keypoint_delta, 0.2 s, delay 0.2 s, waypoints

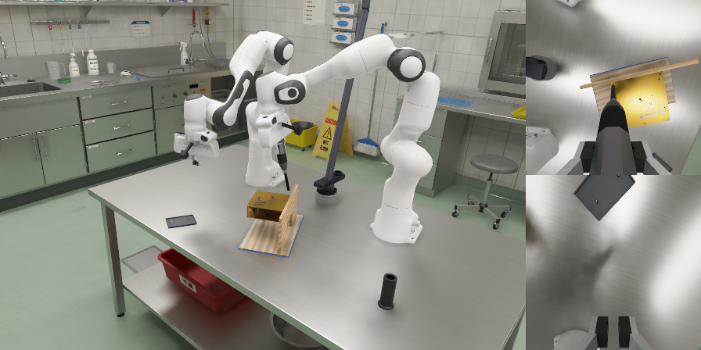R -262 659 1693, 0 100 0, -92 0 38, 10. L 79 532 1534, 23 97 -6, -46 5 -88, 33. Camera 858, 1 39 92, 100 -3 0

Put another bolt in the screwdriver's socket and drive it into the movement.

R500500500501500499501500499 L502502500513499530482503471
